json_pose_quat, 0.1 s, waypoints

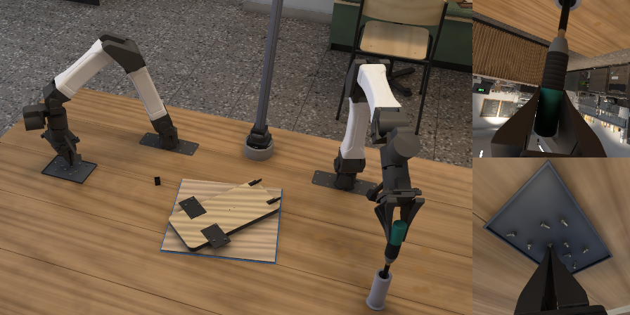R 276 -547 16, -8 -15 -99, 89 -46 0, 1. L 474 451 248, 79 29 -54, -35 94 0, 30. Camera 1355 363 1150, -73 -24 -64, -32 95 1
{"right": {"position": [0.276, -0.547, 0.016], "rotation": [0.045, 0.852, 0.516, -0.073], "gripper": 0.001}, "left": {"position": [0.474, 0.451, 0.248], "rotation": [0.471, -0.156, 0.864, 0.083], "gripper": 0.030}}

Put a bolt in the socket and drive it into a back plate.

{"right": {"position": [0.277, -0.548, 0.017], "rotation": [0.047, 0.855, 0.510, -0.074], "gripper": 0.000}, "left": {"position": [0.473, 0.451, 0.304], "rotation": [0.470, -0.156, 0.865, 0.083], "gripper": 0.020}}
